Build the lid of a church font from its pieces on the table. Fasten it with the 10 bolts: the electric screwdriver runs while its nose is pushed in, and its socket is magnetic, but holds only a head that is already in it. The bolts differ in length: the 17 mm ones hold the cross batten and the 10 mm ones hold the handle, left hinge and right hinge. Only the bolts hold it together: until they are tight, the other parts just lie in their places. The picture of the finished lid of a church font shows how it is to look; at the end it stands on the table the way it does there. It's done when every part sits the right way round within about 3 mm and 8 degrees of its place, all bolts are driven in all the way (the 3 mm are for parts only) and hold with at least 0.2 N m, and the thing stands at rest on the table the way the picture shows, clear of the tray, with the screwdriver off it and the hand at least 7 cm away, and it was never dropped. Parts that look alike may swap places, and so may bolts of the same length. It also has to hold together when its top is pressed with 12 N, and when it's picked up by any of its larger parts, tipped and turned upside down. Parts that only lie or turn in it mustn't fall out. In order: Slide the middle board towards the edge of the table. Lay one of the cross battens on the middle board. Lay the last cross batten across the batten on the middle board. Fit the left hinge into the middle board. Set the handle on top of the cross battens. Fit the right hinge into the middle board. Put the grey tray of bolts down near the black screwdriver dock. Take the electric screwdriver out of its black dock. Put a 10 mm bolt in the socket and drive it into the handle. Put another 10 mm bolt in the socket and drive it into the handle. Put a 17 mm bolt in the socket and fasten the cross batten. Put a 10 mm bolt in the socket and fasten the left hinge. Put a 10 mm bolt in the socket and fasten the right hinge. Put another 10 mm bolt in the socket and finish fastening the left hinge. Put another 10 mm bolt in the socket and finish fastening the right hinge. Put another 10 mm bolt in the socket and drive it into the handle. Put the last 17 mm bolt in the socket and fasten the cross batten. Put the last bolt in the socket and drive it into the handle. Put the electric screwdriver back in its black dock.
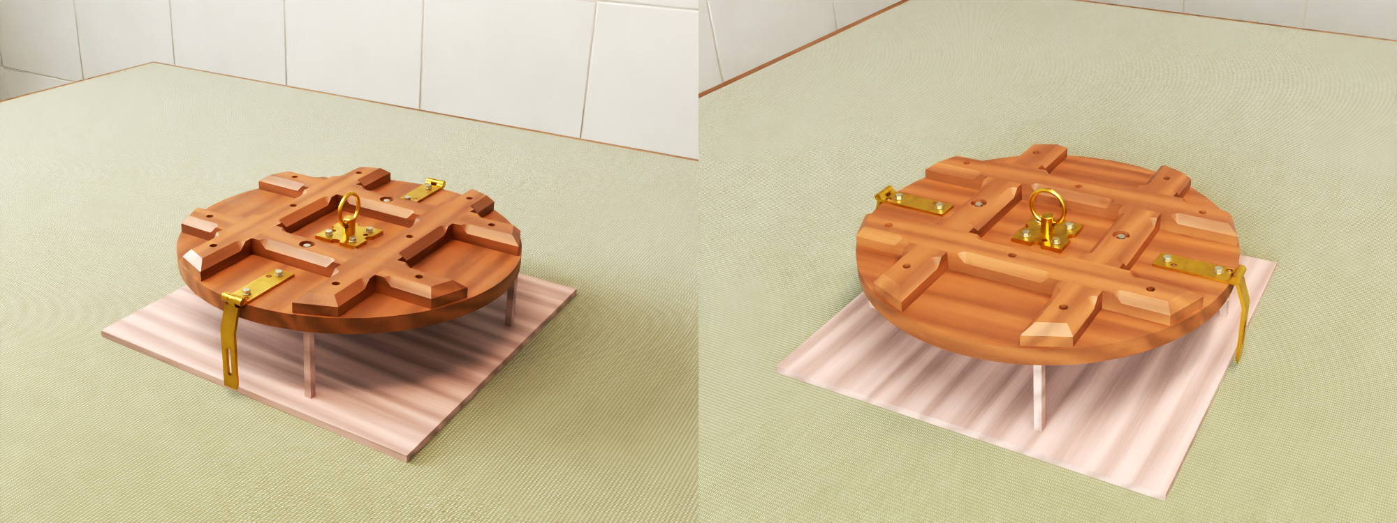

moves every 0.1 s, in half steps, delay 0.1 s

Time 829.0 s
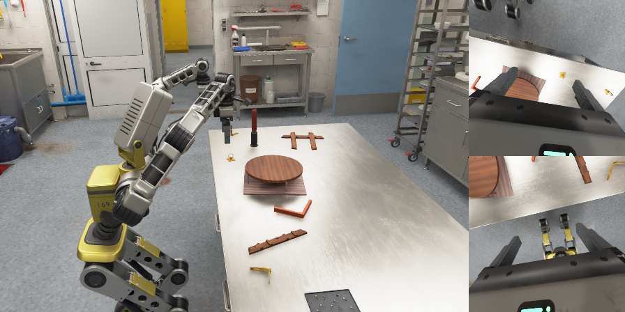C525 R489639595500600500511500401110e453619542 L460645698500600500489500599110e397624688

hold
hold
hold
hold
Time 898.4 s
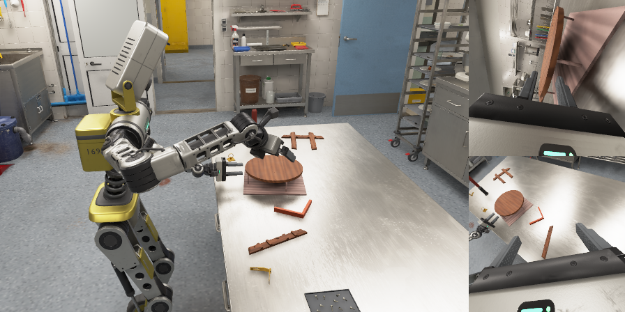C525 R531625522548564560578500438110e442607459 L508713672599504512496600500037e388682677

L531506504
L529502503
L525500502
L518500502
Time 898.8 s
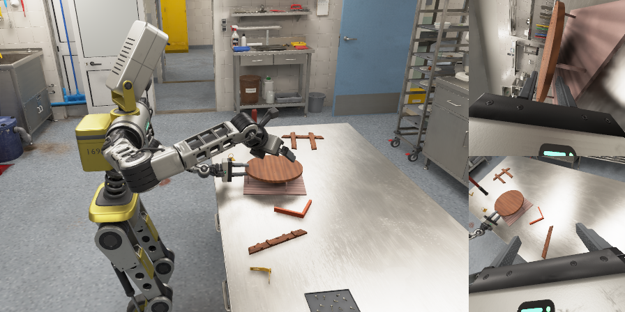C525 R531625522548564560578500438110e442607459 L514714673599504512496600500037e394684675

L509502501
hold
L500500500
L500500500500500500492
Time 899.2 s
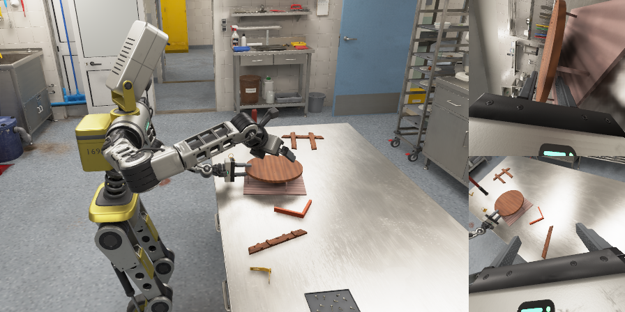C525 R531625522548564560578500438110e442607459 L517714673599504512496600500037e396684675

hold
L500500500500500500492
L500500500500500500492
L500500500500500500492
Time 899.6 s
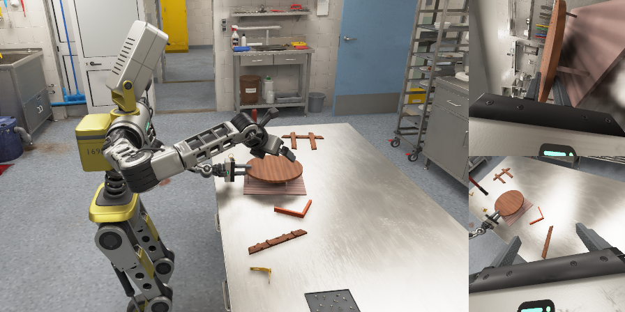C525 R531625522548564560578500438110e442607459 L517714673599504512496600500021e396684675

L500500500500500500492
L500500500500500500493
hold
hold
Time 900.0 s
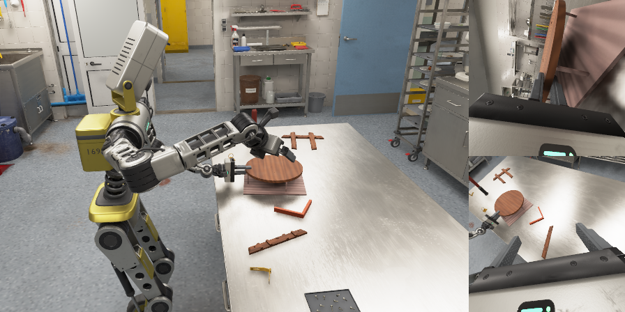C525 R531625522548564560578500438110e442607459 L517714673599504512496600500014e396684675

L500498500502500501494
hold
L494502498
L489502495499498504500
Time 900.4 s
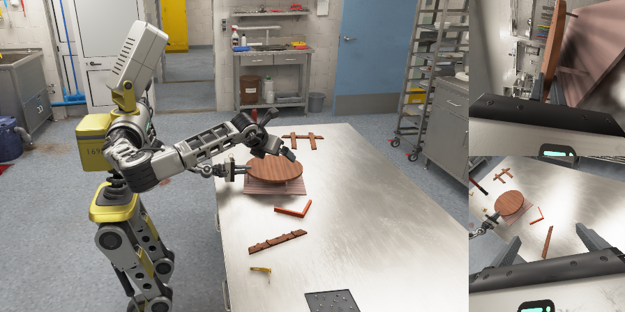C525 R531625522548564560578500438110e442607459 L517714673599503512497600500013e396684675

L479502488
L470502480499496504500
L460502473499492504500
L454502467499492504500
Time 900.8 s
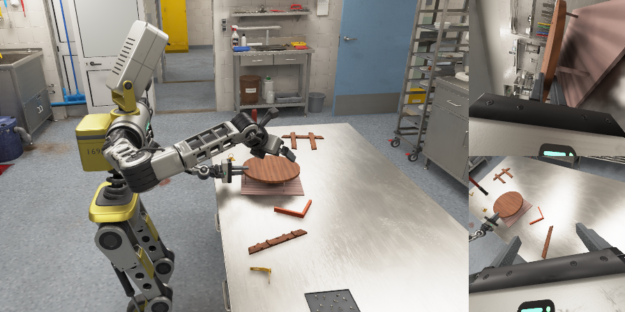C525 R531625522548564560578500438110e442607459 L512713670599503516497600500013e393685673

L452502463499492504500
L452504461499492504500
L452504461499492502500
L453502462501492503500
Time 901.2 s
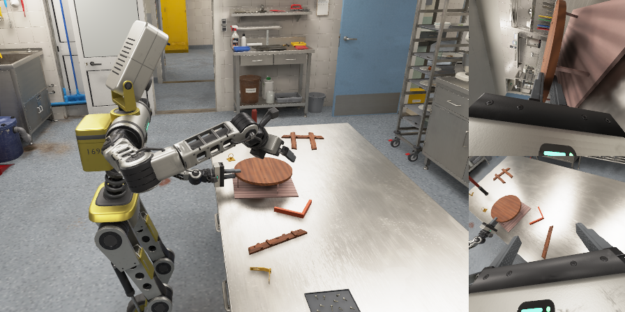C525 R531625522548564560578500438110e442607459 L502714662597503523497600500013e383688665

L456502461499492504500
L458504462499492504500
L464504467499494504500
L471504471499496504500
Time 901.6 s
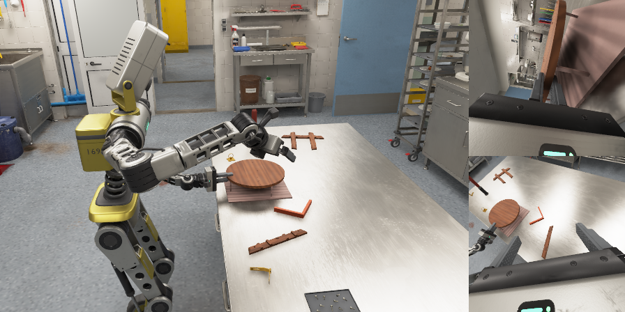C525 R531625522548564560578500438110e442607459 L493714654595503530497600500013e376689657

L480502479499498504500
L489502488
L494502494
hold
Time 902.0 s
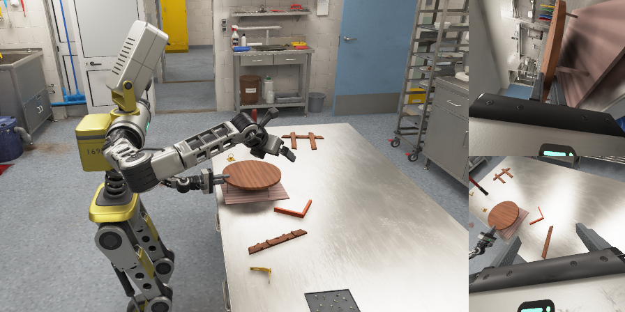C525 R531625522548564560578500438110e442607459 L490714651594503533497600500013e373690654

hold
hold
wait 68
L499502497499500504523
hold
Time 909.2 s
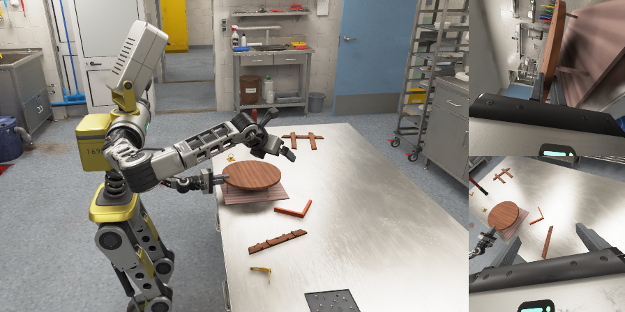C525 R531625522548564560578500438110e442607459 L490714650594503533497600500015e373689654

hold
L499502502
hold
hold
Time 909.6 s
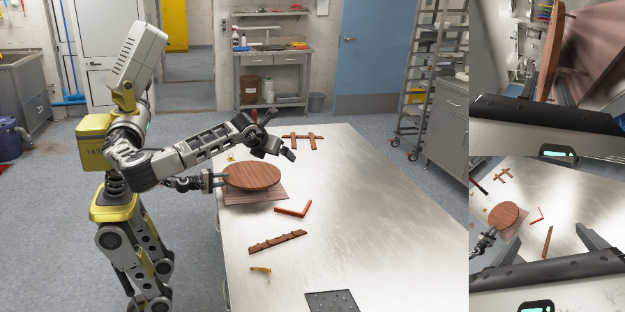C525 R531625522548564560578500438110e442607459 L490714650594504533496600499036e372690653

hold
L491500496
L477498492
L463486487
L457470486
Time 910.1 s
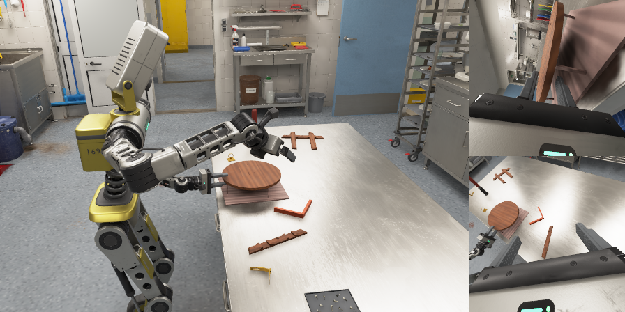C525 R531625522548564560578500438110e442607459 L487714649594505533495600499036e370689653

L466452497500504500500
L480440516500510500500
L488446540498520499500
L492462562498530499500
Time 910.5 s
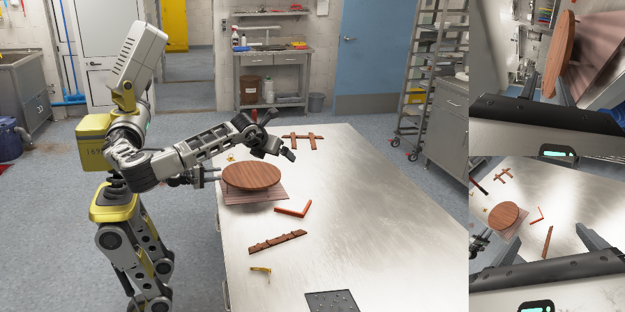C525 R531625522548564560578500438110e442607459 L480705649595505529495600499036e362684656

L495472576501536498500
L496478582501538498500
L496480582500538500500
L497480580500536500500
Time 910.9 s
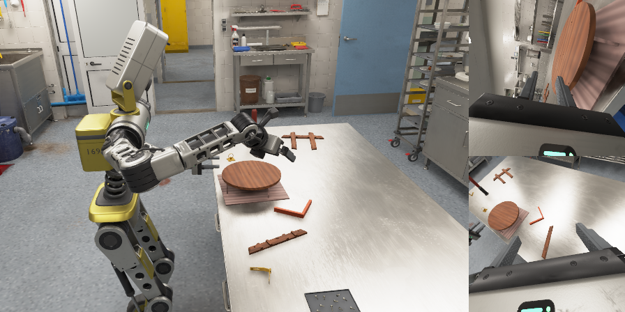C525 R531625522548564560578500438110e442607459 L478697666600504501496600501036e364659690

L500482562500530500500
L501488539498520499500
L499492519498510499500
hold
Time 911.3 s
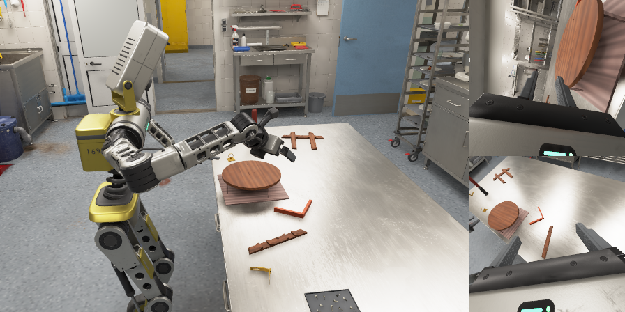C525 R531625522548564560578500438110e442607459 L478694677598504482496600501036e373643702

L501500503500500500500
hold
hold
B504500500
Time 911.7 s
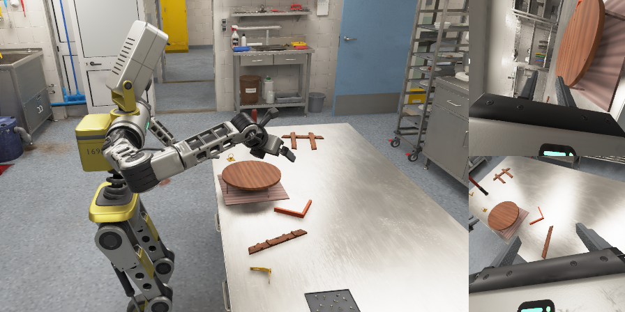C525 R531625522548564560578500438110e442607459 L478694678598504480496600501036e375641703

B517500500
R502502501 B531500500
B539500500
B535500500
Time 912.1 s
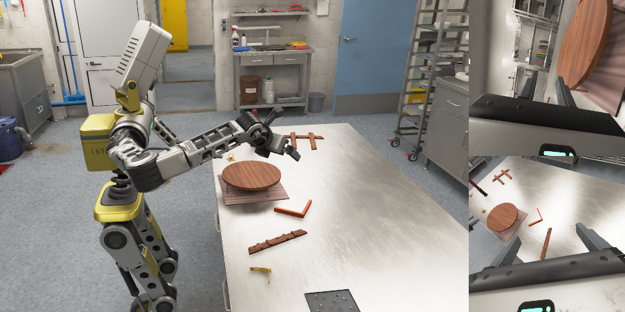C525 R537624523548564560578500438110e448607459 L484694679598504481496600501036e381641704

B522500500
hold
hold
hold
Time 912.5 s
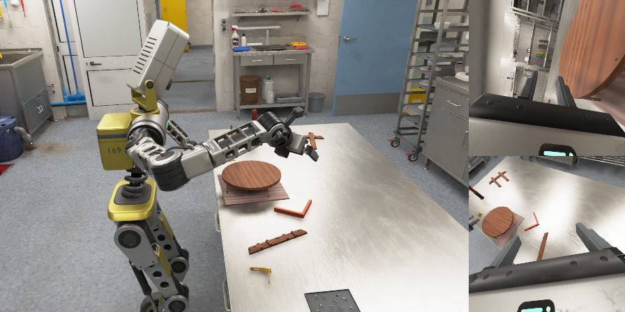C525 R549625524547564560578500438110e459607461 L496694680598504481496600501036e392641705

hold
hold
hold
hold
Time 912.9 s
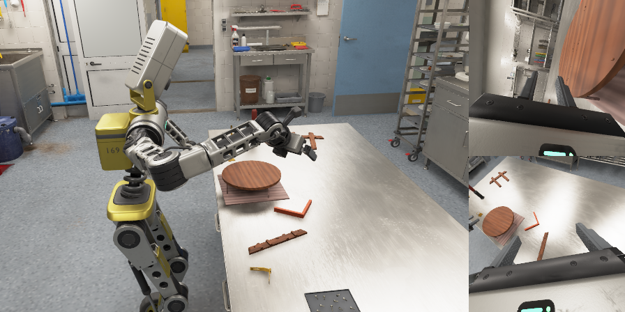C525 R548625524548564560578500438110e458607461 L494694680598504481496600501036e391641705

hold
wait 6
E498501
E483508
E454521
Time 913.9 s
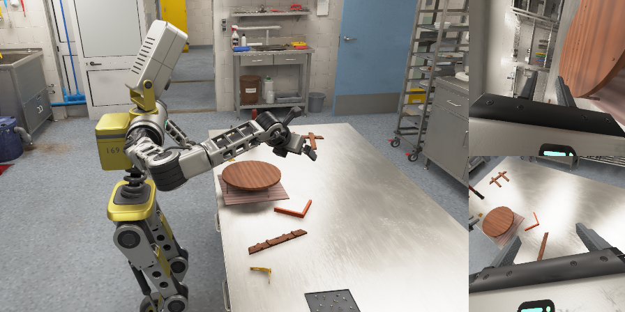C525 R548625524548564560578500438110e458607461 L495694680598504481496600501036e391641705

E419537
E390550
E374557
E375557
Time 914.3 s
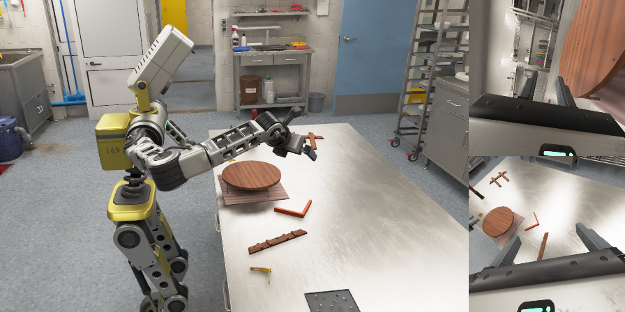C525 R548625524548564560578500438110e458607461 L495694680598504481496600501036e391641705

E392549
E425534
hold
hold
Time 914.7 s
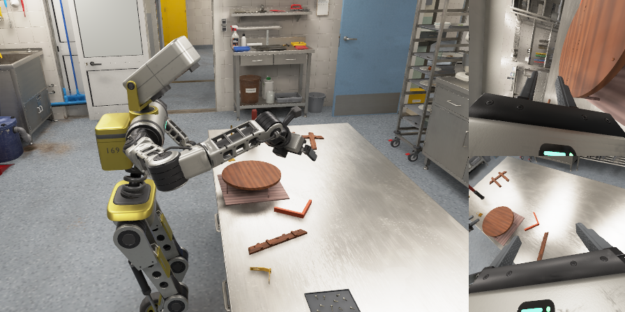C525 R548625524548564560578500438110e458607461 L495694680598504481496600501036e391641705

hold
hold
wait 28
R499512502499502502500
R496528507497502505491
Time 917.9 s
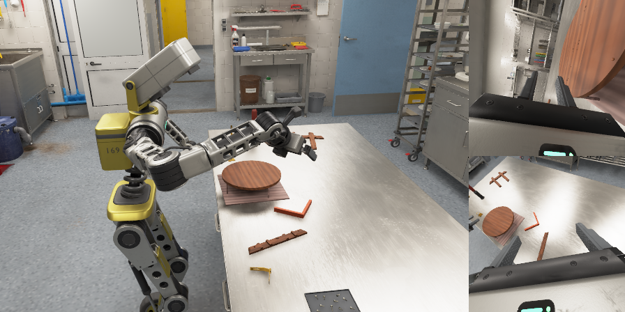C525 R548625524548564560578500438110e458607461 L495694680598504481496600501036e391641705

R494554516494506508500
R493578522491510513492
R490596527489510515500
R489606529489510515493e519500512
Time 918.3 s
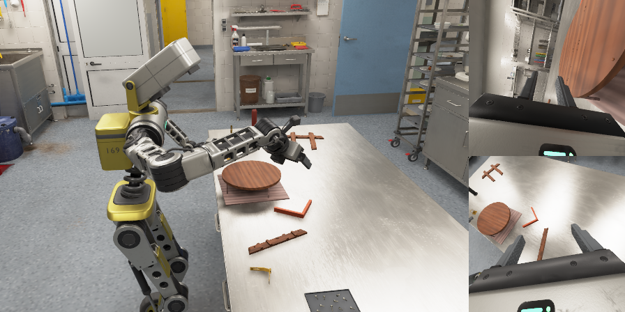C525 R546636527546570555575502434093e459608461 L495694680598504481496600501036e391641705

R489608529489510515500
R489604531487512515494
R489606531488512517500
R489606529489512515495e547500532
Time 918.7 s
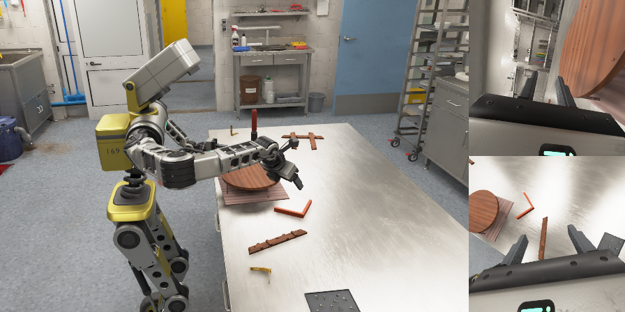C525 R544659534541579545569504428080e465608464 L495694680598504481496600501036e391641705

R489604529487512515500
R489602529487512515496e551518539
R489604529487512513500
R488602528487512513496
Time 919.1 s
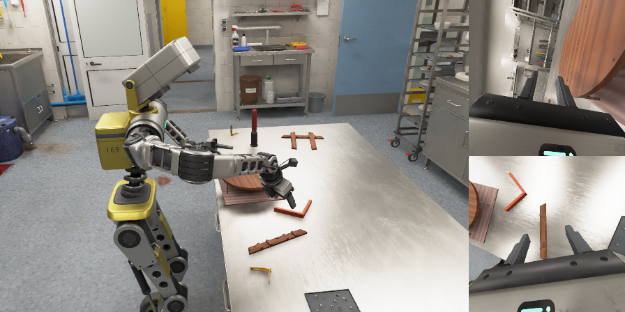C525 R542681540535587534562505422071e476610472 L494694680598504481496600501036e391641705

R486600528487512513500
R486602528487514513496
R488600528488514511500e540552556
R490594525488512511500
